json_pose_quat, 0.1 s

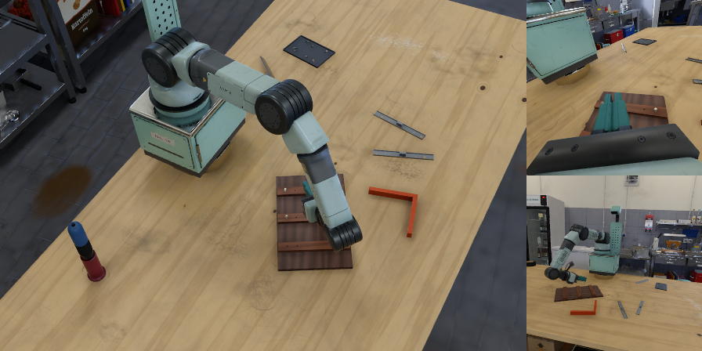R 392 -42 101, -72 61 -33, 64 77 0, 5. Camera 917 -1001 1465, -37 53 -77, 86 51 -6
{"arm": {"position": [0.392, -0.042, 0.101], "rotation": [0.545, -0.278, -0.765, -0.200], "gripper": 0.005}}

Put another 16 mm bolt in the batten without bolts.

{"arm": {"position": [0.396, -0.088, 0.098], "rotation": [0.529, -0.389, -0.689, -0.306], "gripper": 0.003}}
